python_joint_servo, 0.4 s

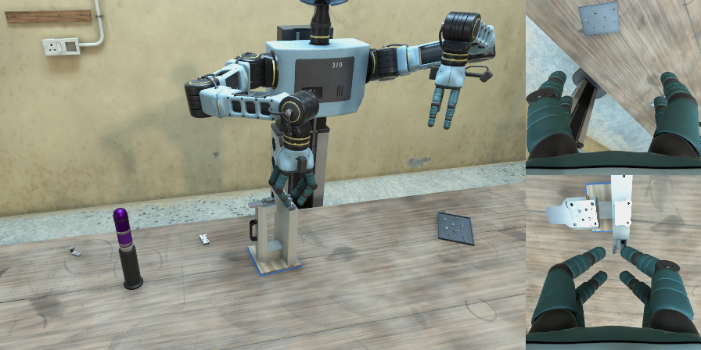R joints 86 42 -80 84 85 -99 -53, 537 -225 221, -1 -4 -100, -9 100 -4, 17, tips 19 -17 131, 19 17 131, -19 16 130, -19 -16 131. L joints 115 50 -91 102 -70 104 14, 446 208 362, 0 0 -100, 77 -64 0, 112, tips 19 66 131, 19 -66 131, -19 -66 131, -19 66 131. Torso joints 689. Base. Camera 1327 -470 709, -87 19 -46, 22 98 0
right.servo_j([1.508, 0.727, -1.401, 1.473, 1.481, -1.729, -0.923])
right.gripper.move(0.017)
right.move_thumb(0.019, -0.017, 0.131)
right.move_index(0.019, 0.017, 0.131)
right.move_middle(-0.019, 0.016, 0.130)
right.move_ring(-0.019, -0.016, 0.131)
left.servo_j([2.012, 0.877, -1.596, 1.775, -1.223, 1.816, 0.240])
left.gripper.move(0.112)
left.move_thumb(0.019, 0.066, 0.131)
left.move_index(0.019, -0.066, 0.131)
left.move_middle(-0.019, -0.066, 0.131)
left.move_ring(-0.019, 0.066, 0.131)
torso.move(0.689)
base.move(0.000, 0.000, 0.000)

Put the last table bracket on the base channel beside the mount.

right.servo_j([1.544, 0.722, -1.426, 1.462, 1.508, -1.732, -0.925])
right.move_thumb(0.019, -0.018, 0.131)
right.move_ring(-0.019, -0.017, 0.131)
left.servo_j([2.015, 0.875, -1.594, 1.771, -1.220, 1.820, 0.239])
torso.move(0.687)
